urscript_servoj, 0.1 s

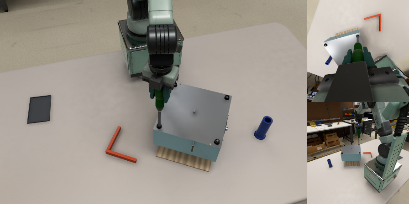R joints -1 24 -13 91 6 66 25, 486 -102 374, -1 1 -100, -62 -79 0, 34. Camera 1046 -285 1085, -60 17 -78, 27 96 0
servoj([-0.0129, 0.4244, -0.2209, 1.5864, 0.1008, 1.1456, 0.4321])
rq_move(162)

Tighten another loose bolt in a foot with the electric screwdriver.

servoj([-0.0128, 0.4276, -0.2203, 1.5976, 0.1018, 1.1293, 0.4311])
rq_move(255)
